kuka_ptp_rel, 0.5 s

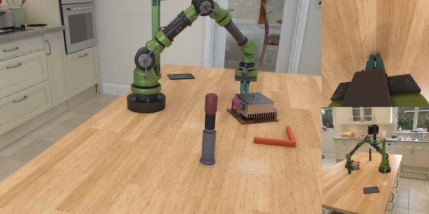R joints -18 42 19 93 -32 55 -71, 398 244 19, 0 0 -100, 99 17 0, 8. Camera 464 -1164 485, -30 88 -36, 95 32 0

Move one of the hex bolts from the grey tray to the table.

PTP_REL {A1 -0.11, A2 0.41, A3 -0.09, A4 0.02, A5 -0.03, A6 -0.50, A7 0.31}
GRIP(0.0)
